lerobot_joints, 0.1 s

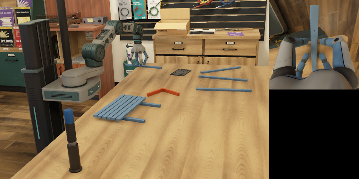R joints -63 -12 55 54 0 71 41, 277 646 781, 0 0 -100, 84 54 0, 59, tips 0 -39 157, 39 0 157, 0 39 157, -38 0 158. Torso joints 471. Base. Camera 994 -1666 1400, -30 90 -32, 95 30 -5
{"j1.pos": -62.5, "j2.pos": -11.9, "j3.pos": 55.0, "j4.pos": 54.2, "j5.pos": 0.5, "j6.pos": 70.7, "j7.pos": 41.4, "grip.pos": 36, "thumb_x.pos": 0.0, "thumb_y.pos": -38.9, "thumb_z.pos": 157.3, "index_x.pos": 38.6, "index_y.pos": 0.0, "index_z.pos": 157.4, "middle_x.pos": 0.0, "middle_y.pos": 38.7, "middle_z.pos": 157.4, "ring_x.pos": -38.5, "ring_y.pos": 0.0, "ring_z.pos": 157.8, "t1.pos": 470.5, "forward.pos": 0.0, "left.pos": 0.0, "turn_left.pos": 0.0}

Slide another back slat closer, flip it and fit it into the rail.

{"j1.pos": -62.4, "j2.pos": -12.0, "j3.pos": 55.3, "j4.pos": 54.5, "j5.pos": 0.4, "j6.pos": 70.1, "j7.pos": 41.5, "grip.pos": 36, "thumb_x.pos": 0.0, "thumb_y.pos": -38.1, "thumb_z.pos": 157.3, "index_x.pos": 38.6, "index_y.pos": 0.0, "index_z.pos": 157.4, "middle_x.pos": 0.0, "middle_y.pos": 38.7, "middle_z.pos": 157.4, "ring_x.pos": -38.4, "ring_y.pos": 0.0, "ring_z.pos": 157.6, "t1.pos": 470.5, "forward.pos": 0.0, "left.pos": 0.0, "turn_left.pos": 0.0}
